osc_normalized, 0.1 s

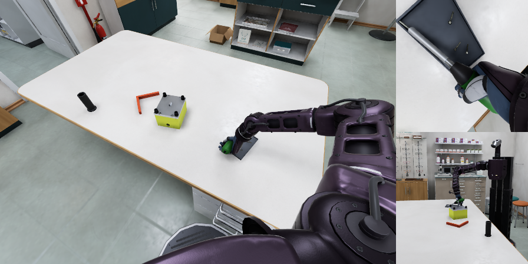R 445 -246 796, 56 61 -56, -60 -17 -78, 0, tips 12 37 100, 18 38 103, 5 28 99, -10 38 102, -24 41 91. Base. Head -18 54. Camera 121 -26 1409, 56 -18 -81, -31 -95 0

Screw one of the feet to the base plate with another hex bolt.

[-0.011, -0.006, -0.007, -0.060, 0.061, 0.045, 1.00, 0.000, 0.000, 0.000, 0.000, 0.000, 0.000, 0.000, 0.000, 0.000, 0.000, 0.000, 0.000, 0.000, 0.000, 0.000, 0.000, 0.000, 0.000, 0.000, 0.000]
